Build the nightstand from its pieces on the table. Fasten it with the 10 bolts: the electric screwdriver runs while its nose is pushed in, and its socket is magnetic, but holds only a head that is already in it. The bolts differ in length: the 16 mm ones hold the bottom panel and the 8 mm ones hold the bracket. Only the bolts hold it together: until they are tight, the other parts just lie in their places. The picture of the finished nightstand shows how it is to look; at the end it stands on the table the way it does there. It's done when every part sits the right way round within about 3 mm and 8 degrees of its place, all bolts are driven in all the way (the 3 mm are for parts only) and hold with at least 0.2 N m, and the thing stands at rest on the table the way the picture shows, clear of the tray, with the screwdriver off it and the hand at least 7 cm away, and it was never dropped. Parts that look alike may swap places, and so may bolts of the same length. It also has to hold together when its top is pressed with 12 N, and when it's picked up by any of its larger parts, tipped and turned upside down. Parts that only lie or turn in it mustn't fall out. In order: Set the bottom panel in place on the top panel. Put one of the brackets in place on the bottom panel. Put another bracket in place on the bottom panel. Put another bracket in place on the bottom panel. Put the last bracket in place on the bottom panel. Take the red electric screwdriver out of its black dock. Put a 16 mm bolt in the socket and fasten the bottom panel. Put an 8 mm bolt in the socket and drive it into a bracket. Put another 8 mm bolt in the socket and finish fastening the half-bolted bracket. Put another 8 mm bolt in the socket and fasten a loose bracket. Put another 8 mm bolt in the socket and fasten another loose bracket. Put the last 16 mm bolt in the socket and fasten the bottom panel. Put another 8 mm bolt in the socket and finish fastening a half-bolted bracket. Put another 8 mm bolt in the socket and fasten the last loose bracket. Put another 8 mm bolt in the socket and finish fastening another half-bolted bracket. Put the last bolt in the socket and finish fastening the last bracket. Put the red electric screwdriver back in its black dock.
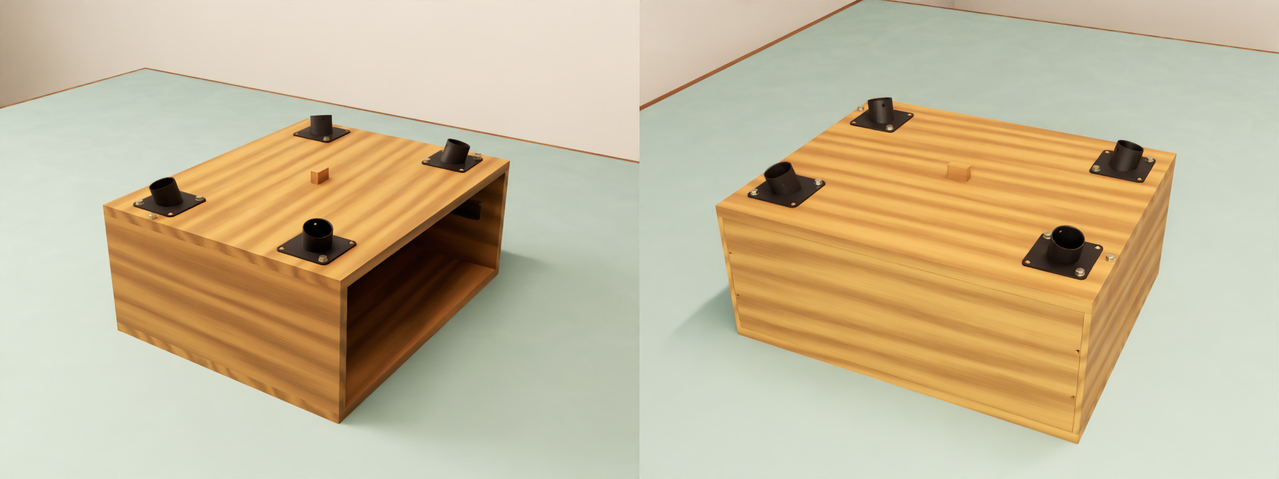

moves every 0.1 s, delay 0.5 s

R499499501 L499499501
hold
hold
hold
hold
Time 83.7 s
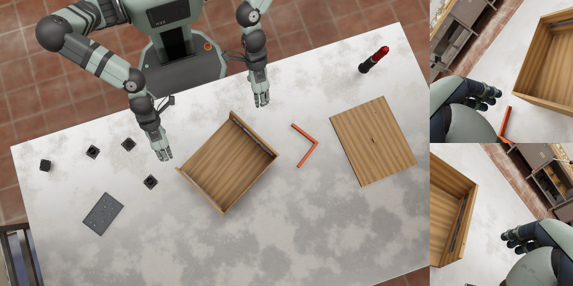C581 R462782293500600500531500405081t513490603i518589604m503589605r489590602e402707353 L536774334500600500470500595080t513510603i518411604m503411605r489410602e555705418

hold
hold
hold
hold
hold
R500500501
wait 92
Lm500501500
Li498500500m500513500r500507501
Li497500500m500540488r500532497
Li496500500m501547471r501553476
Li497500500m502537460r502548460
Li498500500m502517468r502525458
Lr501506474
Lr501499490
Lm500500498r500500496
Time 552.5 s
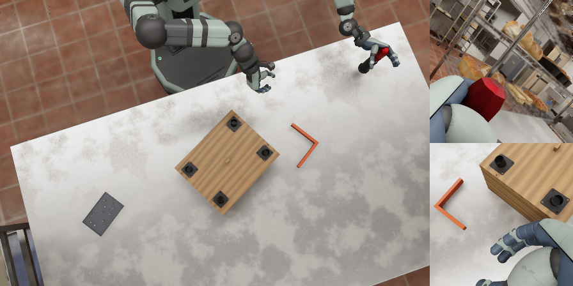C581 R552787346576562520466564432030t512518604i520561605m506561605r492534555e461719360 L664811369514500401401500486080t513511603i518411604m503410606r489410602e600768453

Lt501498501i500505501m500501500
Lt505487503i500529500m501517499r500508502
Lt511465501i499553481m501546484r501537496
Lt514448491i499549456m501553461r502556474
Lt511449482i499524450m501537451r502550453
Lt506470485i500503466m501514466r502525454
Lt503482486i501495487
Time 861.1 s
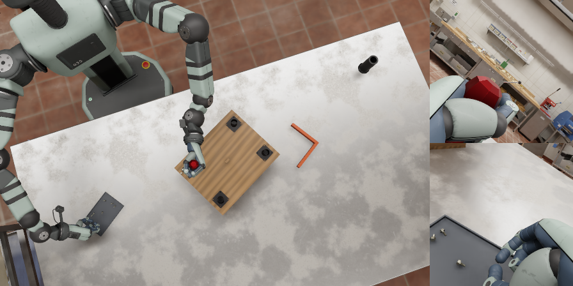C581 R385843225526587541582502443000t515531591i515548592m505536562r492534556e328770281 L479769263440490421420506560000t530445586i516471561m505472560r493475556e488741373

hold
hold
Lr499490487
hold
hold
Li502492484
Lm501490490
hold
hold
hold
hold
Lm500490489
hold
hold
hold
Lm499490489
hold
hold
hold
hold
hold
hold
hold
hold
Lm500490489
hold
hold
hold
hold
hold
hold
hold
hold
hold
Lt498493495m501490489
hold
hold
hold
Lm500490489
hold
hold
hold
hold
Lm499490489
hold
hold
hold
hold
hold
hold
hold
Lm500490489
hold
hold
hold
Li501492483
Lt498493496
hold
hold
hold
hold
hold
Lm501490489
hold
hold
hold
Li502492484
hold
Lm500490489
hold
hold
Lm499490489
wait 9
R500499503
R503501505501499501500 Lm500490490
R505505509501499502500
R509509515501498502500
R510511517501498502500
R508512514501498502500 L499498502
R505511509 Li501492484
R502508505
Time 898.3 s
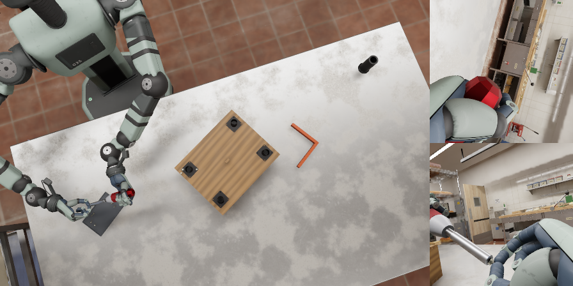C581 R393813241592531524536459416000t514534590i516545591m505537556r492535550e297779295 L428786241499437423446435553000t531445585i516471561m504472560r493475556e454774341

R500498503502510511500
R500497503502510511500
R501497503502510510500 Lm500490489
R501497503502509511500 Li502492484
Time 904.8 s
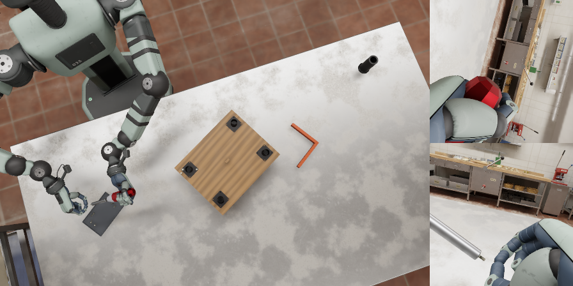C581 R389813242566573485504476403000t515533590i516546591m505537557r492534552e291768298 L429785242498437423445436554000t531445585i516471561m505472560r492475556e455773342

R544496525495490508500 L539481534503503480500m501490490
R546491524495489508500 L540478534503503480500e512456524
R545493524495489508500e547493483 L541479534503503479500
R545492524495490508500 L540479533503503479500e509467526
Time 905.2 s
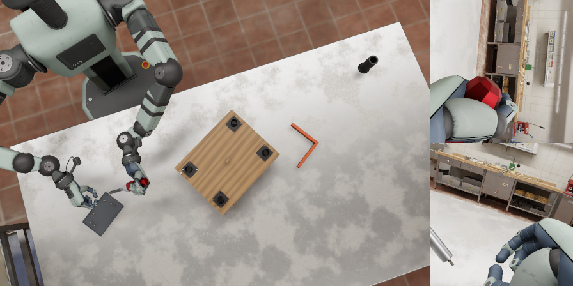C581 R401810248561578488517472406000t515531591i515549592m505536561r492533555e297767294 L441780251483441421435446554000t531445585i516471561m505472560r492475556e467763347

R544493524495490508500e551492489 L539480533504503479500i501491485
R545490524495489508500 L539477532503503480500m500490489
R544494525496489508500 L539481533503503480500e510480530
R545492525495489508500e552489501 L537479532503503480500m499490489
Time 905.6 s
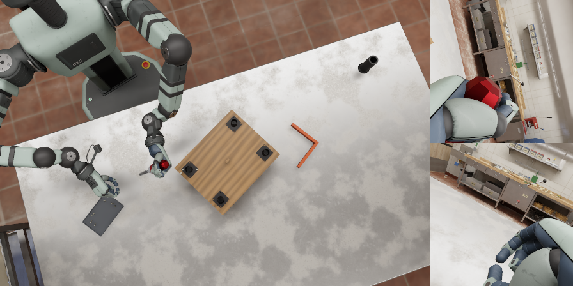C581 R420808258553584491535469412000t515530591i515549592m505536562r492533555e313765285 L457772265464453420424465555000t531445585i516471561m505472560r492475556e475742357

R545494525495490508500 L533482529503503482500
R545494525495490508500 L527485524503503485500t497494496
R544492524495489508500e549490513 L518489517502502490500
R543492523495489508500 L510494510501501494500
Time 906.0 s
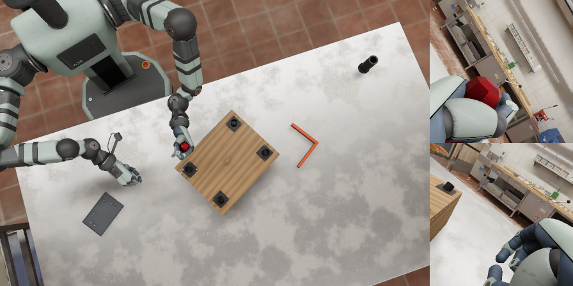C581 R439806268544589493552468421000t515530591i515549592m505536562r492533555e334761280 L474764278448470420419487557000t531445585i516471561m505472560r492475556e479729371

R543493522495490507500 L503497504
R541494522495490507500 L499498501500500498500
R536493520496491506500e539495525
R529494517497493505500
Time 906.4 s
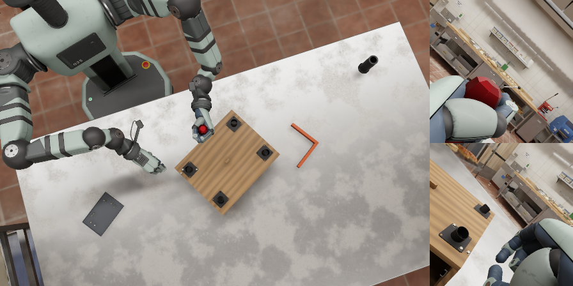C581 R459803278534594492568470433000t515530591i515549592m505536562r492533555e357756282 L488758289440487421420504560000t530445585i516471561m504472560r492475556e482722383

R519496512497495503500
R510497507498497502500
R503499502
Li502492484
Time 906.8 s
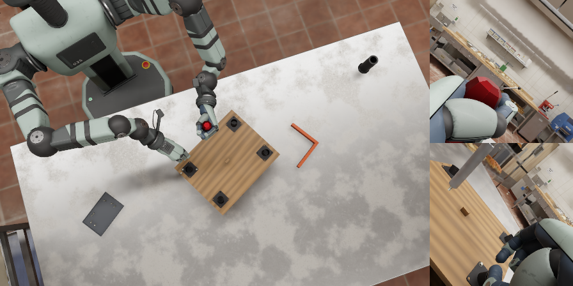C581 R477801287524597490580475446000t515530591i515549592m505536562r492533555e377751291 L490758291439490421421508561000t530445585i516471561m504472560r492475556e483721385

R498499501
hold
hold
Lt498494497
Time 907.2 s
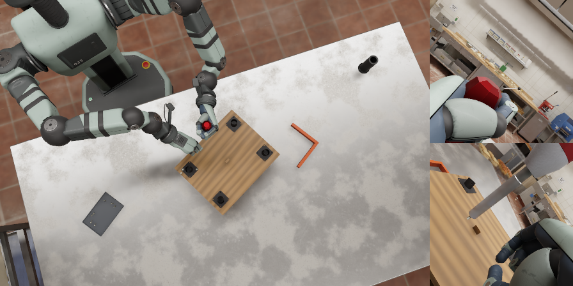C581 R485800292520597489585477452000t515530591i515549592m505536562r492533555e387750298 L490757291439490421421507561000t530445585i516471561m504472560r492475556e482721385

L498499501
hold
B500501500
B501502500
B501503500
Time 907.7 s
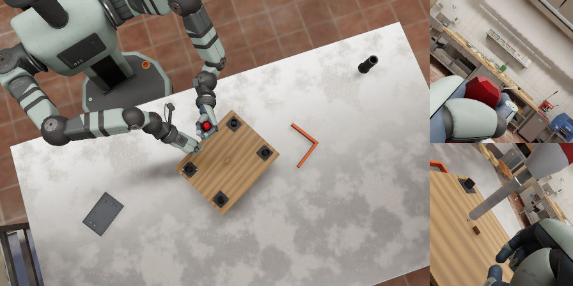C581 R485800292520597489585477452000t515530591i515549592m505536562r492533555e387749298 L489758291439490421421507561000t530445585i516471561m504472560r492475556e482721385

Lm501490489 B501504500
Lt499493496 B501505500
B502506500
B502507500
B502508500
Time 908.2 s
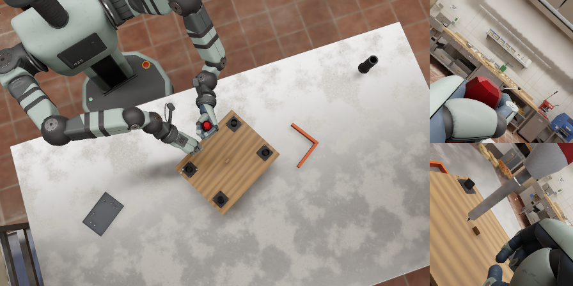C581 R485800292520597489585477452000t515530591i515549592m505536562r492533555e387749299 L490758291439490421421508561000t530445586i516471561m504472560r492475556e483721385

B502508500
Lm499490490 B502508500
Lt498493495r500490488 B502509500
B503510500
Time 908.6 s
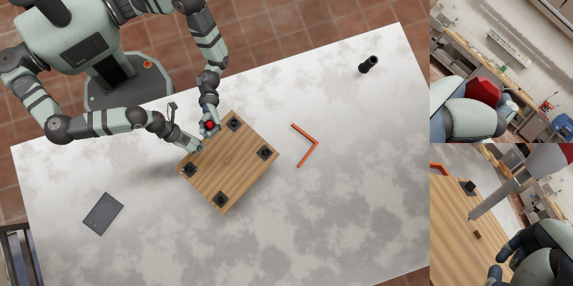C581 R488800293520597489585477452000t515530591i515549592m505536562r492533555e389749299 L492758292439490421421507561000t531445586i516471561m505472560r492475556e485721386

B503510500
B503510500
Lm500490489 B503510500
B503511500
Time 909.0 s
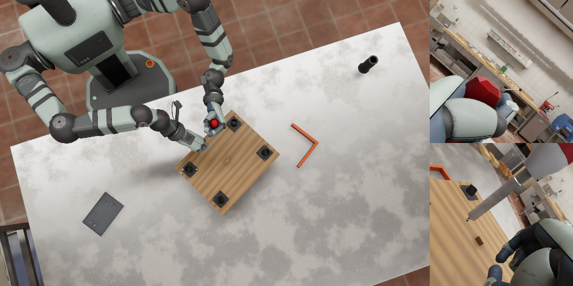C581 R491800294520597489585477452000t515530591i515549592m505536562r492533555e393749300 L496758293439490421421507561000t531445586i516471561m505472560r492475556e488721387

B502511501
Lr499490488 B502510500
B503510500
Lt498494496 B503510500
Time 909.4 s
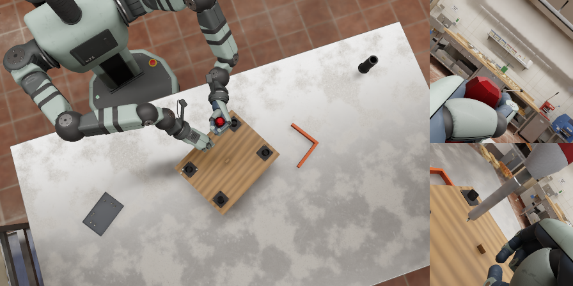C581 R496800295520597489585477452000t515530591i515549592m505536562r492533555e397749302 L500758294439490421421507561000t531445585i516471561m504472560r493475556e493721388

B503509500
B502509500
B502509500
B502508500
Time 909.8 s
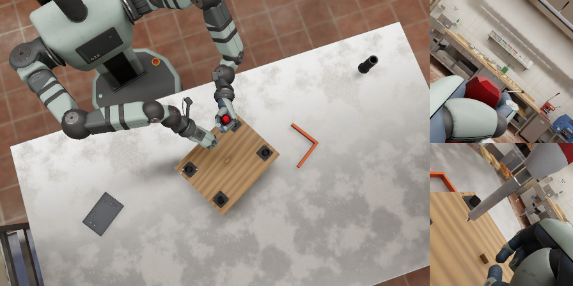C581 R500800297520597489585477452000t515530591i515549592m505536562r492533555e401749303 L504758296439490421421507560000t531445585i516471561m505472560r493475556e497721390

B502507500
B502506500
Lt497494497 B502505500
B501505500
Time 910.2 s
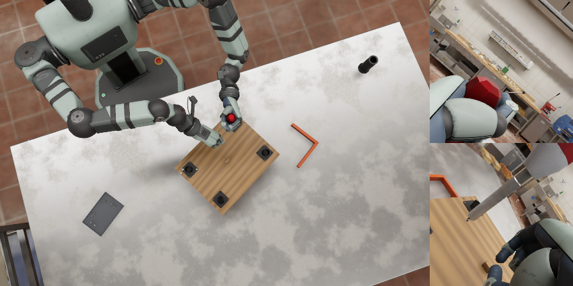C581 R504800297520597489585477452000t515530591i515549592m505536562r492533555e405749304 L508758297439490421421507560000t531445585i516471561m505472560r493475556e501721391

B501504500
B501503500
hold
hold
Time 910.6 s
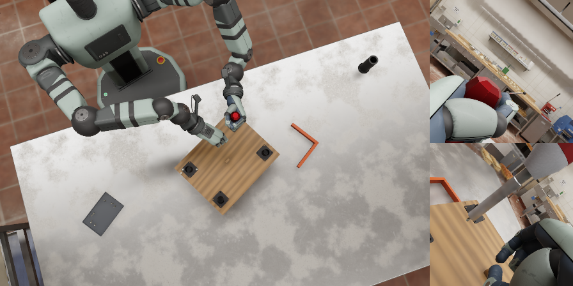C581 R507800299520597489585477452000t515530591i515549592m505536562r492533555e408749305 L511758298439490421421507560000t531445585i516471561m505472560r493475556e504721392

R498499500
hold
hold
Lt498494496
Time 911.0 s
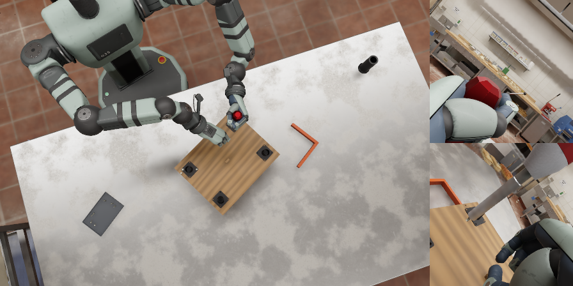C581 R508800299520597489585477452000t515530591i515549592m505536562r492533555e410749306 L513758299439490421421507560000t530445586i516471561m505472560r493475556e506721393

hold
hold
hold
hold
hold
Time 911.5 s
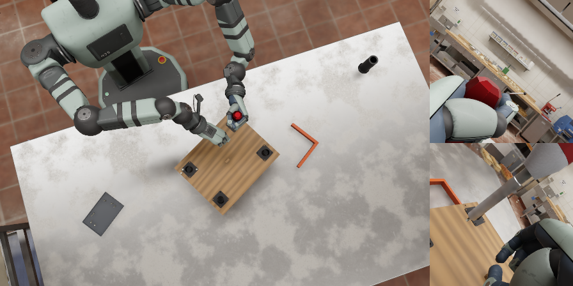C581 R508800299520597489585477452000t515530591i515549592m505536562r492533555e410749306 L513758299439490421421507560000t530445586i516471561m505472560r493475556e506721393

hold
Lr499490488
hold
hold
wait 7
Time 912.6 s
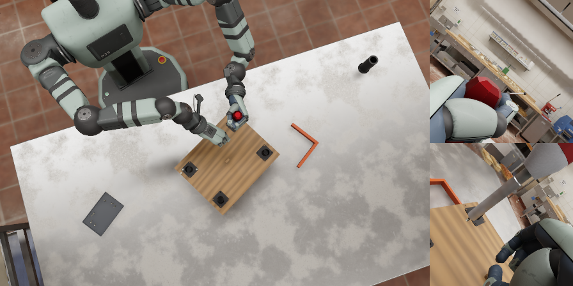C581 R508800299520597489585477452000t515530591i515549592m505536562r492533555e410749306 L513758299439490421421507560000t530445585i516471561m505472560r493475556e506721393

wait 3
R498500501 L498500501
R499505501 L499504501
R500511501 L500511501
R501516501 L501518500
R501518501 L501523500
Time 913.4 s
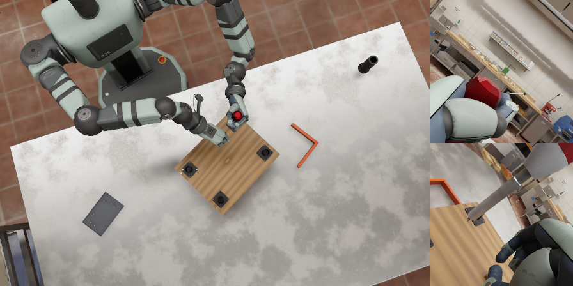C581 R508800299520597489585477452000t515530591i515549592m505536562r492533555e410749306 L513758299439490421421507560000t530445585i516471561m505472560r493475556e506721393

R500516500 L500524501e513523495
R499512500 L499522501e514523500
R498506501 L499516502
R498501501 L498511502
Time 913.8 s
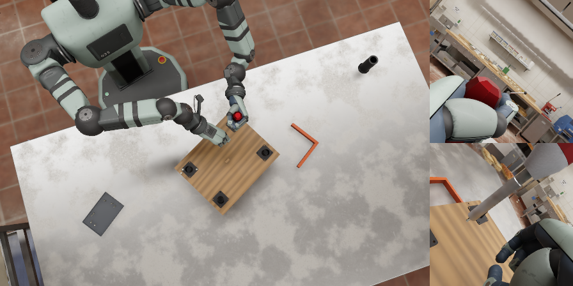C581 R509803299520597489585477452000t515530591i515549592m505536562r492533555e411751306 L513761299439490421421507561000t530445585i516471561m505472560r493475556e507723392

L497506501e505509499
L498504500
hold
Lt499494497
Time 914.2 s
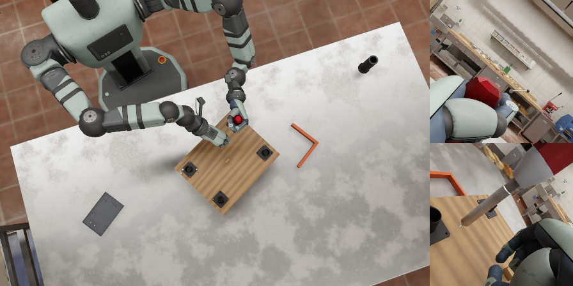C581 R510810299520597489585477452000t515530591i515549592m505536562r492533555e412755306 L514772299439489421421507560000t530445585i516471561m505472560r493475556e512732390

hold
hold
Lt498494496
hold
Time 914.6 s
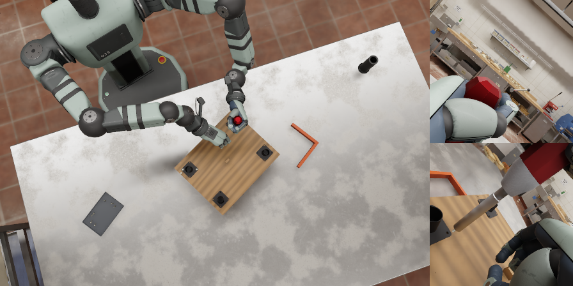C581 R509810299520597489585477452000t515530591i515549592m505536562r492533555e412755305 L514775299439490421421508560000t530445585i516471561m505472560r493475556e515735390

hold
hold
hold
Lr499490487
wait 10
Lt497494497
hold
hold
hold
hold
Lr499490488
Lt498494496
hold
hold
hold
hold
hold
hold
hold
hold
hold
Lr500490488
Lt498494496
hold
hold
hold
hold
hold
hold
hold
L498499502r499490488
hold
L498499502
L497500502
L497501502
L498502501e503506502
L498502501
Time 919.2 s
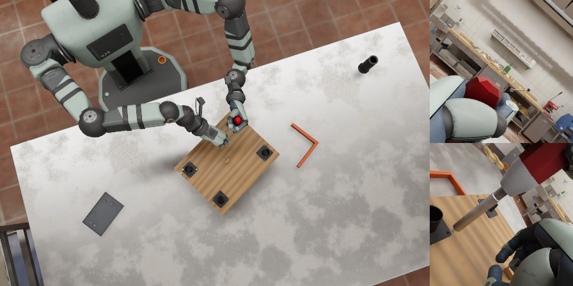C581 R510810299520597489585477452000t515530591i515549592m505536562r492533555e412755306 L514775299439490421421507560000t530445585i516471561m505472560r493475556e515736390

L498501501t498495497e505507504
L498500501
hold
hold
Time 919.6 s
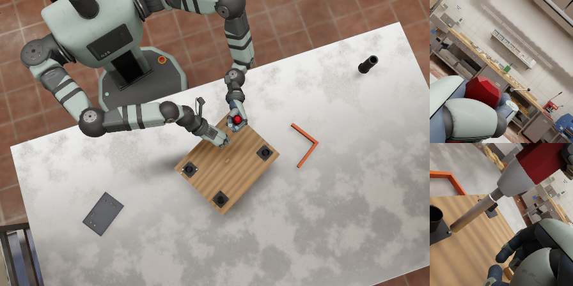C581 R510810299520597489585477452000t515530591i515549592m505536562r492533555e412755306 L514775299439490421421507560000t530445585i516471561m505472560r493475556e515736390

L498499500
Li501491485
hold
Lt498494497
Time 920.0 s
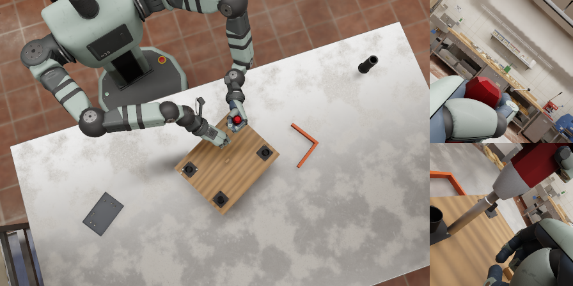C581 R510810299520597489585477452000t515530591i515549592m505536562r492533555e412755306 L514776300439489421421508560000t530445585i516471561m505472560r493475556e517738393

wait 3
L498499501
L498500501
hold
hold
Lt498494496
Li502492485r499490487
hold
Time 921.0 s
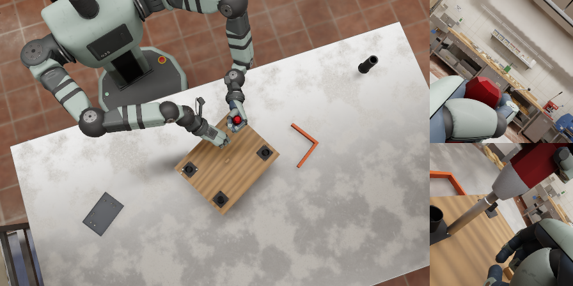C581 R510810299520597489585477452000t515530591i515549592m505536562r492533555e412755306 L514777300439490421421508560000t530446586i516471561m505472560r493475556e517738392

hold
hold
hold
L498500500
L498502500
L498504501t498493496
L499506501
L499505500
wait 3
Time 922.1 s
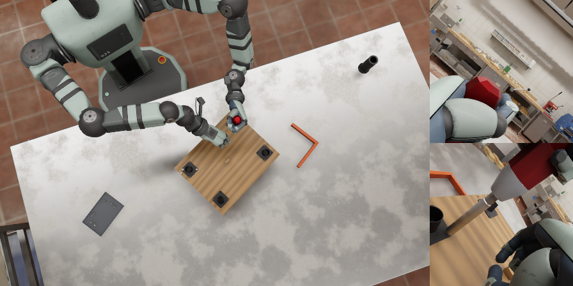C581 R509810299520597489585477452000t515530591i515549592m505536562r492533555e412755306 L514777300439490421421508560000t530445586i516471561m505472560r492475556e517739392

hold
hold
L499503501
Le506509505
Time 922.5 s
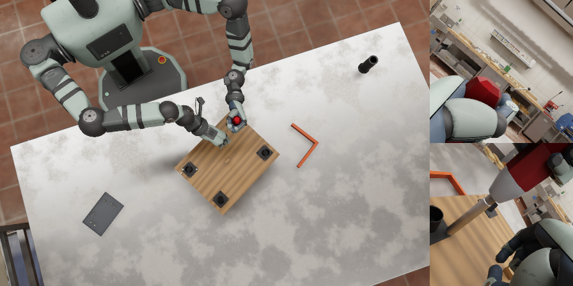C581 R509810299520597489585477452000t515530591i515549592m505536562r492533555e412755306 L514778299439490421421508561000t531445586i516471561m505472560r492475556e517739392

L499504501
hold
L499505501
Li502492484
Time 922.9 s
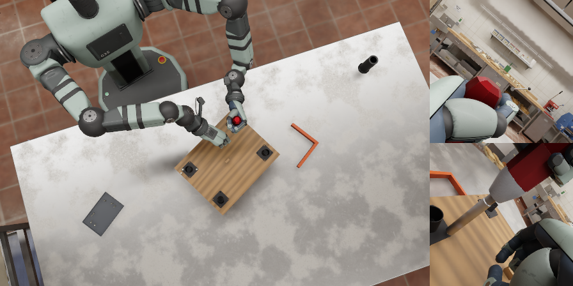C581 R509810299520597489585477452000t515530591i515549592m505536562r492533555e412755306 L514778299439490421421508561000t531445586i516471561m505472560r492475556e517739392

hold
hold
L499504501t498493495
hold
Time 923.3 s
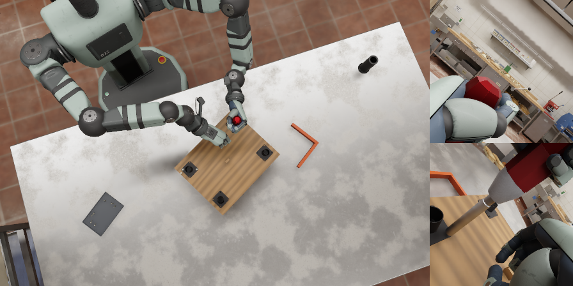C581 R509810299520597489585477452000t515530591i515549592m505536562r492533555e412755306 L514778300439490421421508560000t531445586i516471561m505472560r492475556e518740393

L499505500
hold
L499504501
Lt498494496
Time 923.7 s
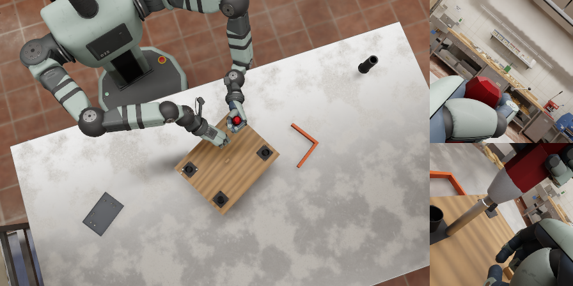C581 R509810299520597489585477452000t515530591i515549592m505536562r492533555e412755306 L514778300439490421421508560000t531445586i517471561m505472560r492475556e518740393

L499504501
hold
hold
L499505501
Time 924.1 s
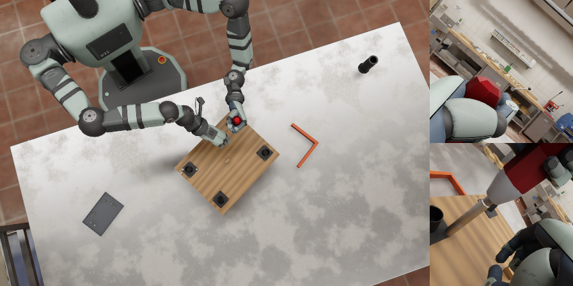C581 R509810299520597489585477452000t515530591i515549592m505536562r492533555e412755306 L514779299439490421421508560000t531445585i517471561m505472560r493475556e518741393

Lt498494497i501492484
hold
hold
hold
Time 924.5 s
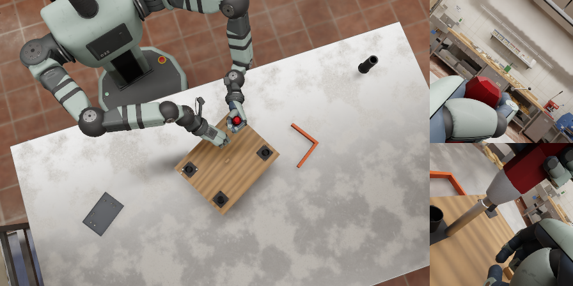C581 R509810299520597489585477452000t515530591i515549592m505536562r492533555e412755306 L514779299439490421421508560000t531445585i517471561m505472560r493475556e518741393

R496498499
R492495497500501499500
R485491494501503499500
R475487490502505498500e481497486
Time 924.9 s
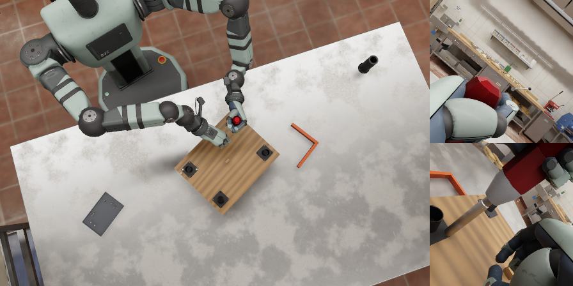C581 R509810299520597489585477452000t515530591i515549592m505536562r492533555e412755306 L514779300439490421421508560000t531445586i516471561m505472560r493475556e518741393

R466485486503508497500
R459487483504510497500
R454490482505511497500
R451494481505512497500e461500481
R451498480505513497500
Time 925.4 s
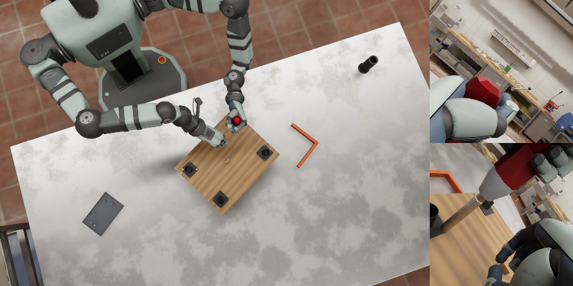C581 R506808298521597489584476450000t515530591i515549592m505536562r492533555e409753303 L514779300439490421421508560000t531445586i516471561m505472560r493475556e518741393

R451500480505513496500
R452500480505513496500
R452499481505513497500e461504492
R452500481505514497500
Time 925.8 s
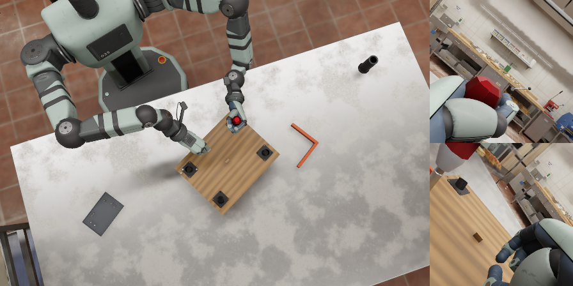C581 R490803291524597491575476438000t515530591i515549592m505536562r492533555e395751295 L514779299439490421421508561000t531445586i516471561m505472560r493475556e518741394

R452501481505514496500
R452500481505513496500
R452499481505513497500
R452499481505513497500 L500505501
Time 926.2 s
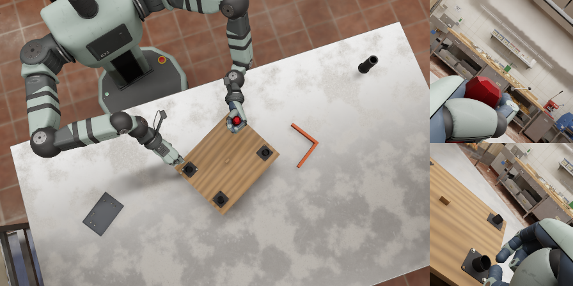C581 R469802283528596493560477423000t515530591i515549592m505536562r492533555e377751289 L513779299439490421421508561000t531445586i516471561m505472560r493475556e518741393

R452500481505513496500
R452500481505513496500
R452500481505513496500
R451500481505514496500
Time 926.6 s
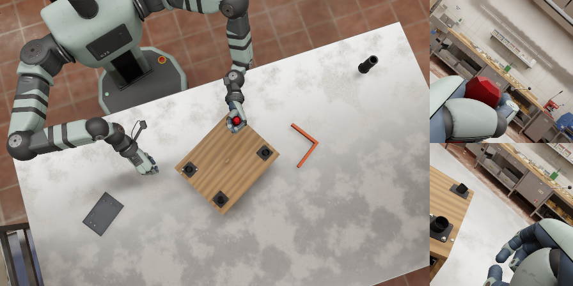C581 R449802275533594494542480411000t515530591i515549592m505536562r492533555e359753288 L513779299439490421421508561000t531445586i516471561m505472560r493475556e518741393

R451500481505514496500
R454502482505513497500 Lt497493496
R456505482505513497500
R461513484504512497500 L500505501
